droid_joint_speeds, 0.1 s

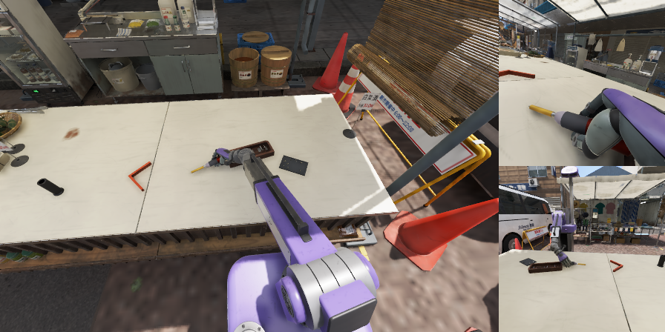R joints -13 65 158 72 -39 -59, 698 300 788, -4 56 -83, 85 45 27, 15, tips 15 31 121, 21 65 123, 4 58 121, -12 57 119, -28 59 108. Torso joints 683. Base. Head -5 54. Camera 29 165 1653, 58 -5 -81, -9 -100 0

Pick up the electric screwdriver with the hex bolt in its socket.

[0.00, 0.00, 0.000, 0.00, 0.00, 0.00, 1.00, 0.000, 0.000, 0.000, 0.000, 0.000, 0.000, 0.000, 0.000, 0.000, 0.000, 0.000, 0.000, 0.000, 0.000, 0.000, 0.000, 0.000, 0.000, 0.00, 0.00, 0.00]
